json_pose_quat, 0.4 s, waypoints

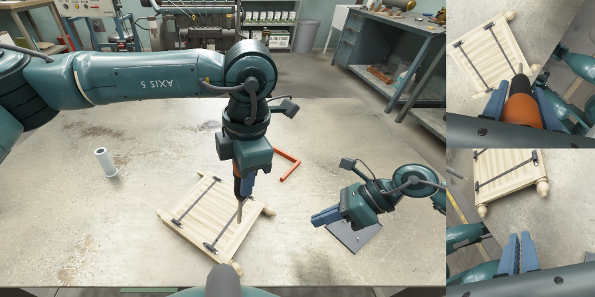R 375 -230 121, 5 63 -77, 80 -49 -35, 6. L 369 -36 278, 1 -2 -100, -97 -26 0, 37. Base. Head 0 41. Camera 114 0 580, 75 0 -66, 0 -100 0
{"right": {"position": [0.375, -0.230, 0.121], "rotation": [0.289, -0.847, -0.411, -0.172], "gripper": 0.006}, "left": {"position": [0.369, -0.036, 0.278], "rotation": [0.006, 0.793, -0.609, 0.009], "gripper": 0.037}, "base": [0.000, 0.000, 0.000], "head": [0.000, 0.716]}

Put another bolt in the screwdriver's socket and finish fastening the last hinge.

{"right": {"position": [0.375, -0.290, 0.091], "rotation": [0.246, -0.967, -0.063, 0.021], "gripper": 0.008}, "left": {"position": [0.359, 0.034, 0.258], "rotation": [0.002, 0.793, -0.609, 0.007], "gripper": 0.027}, "base": [0.000, -0.001, 0.001]}
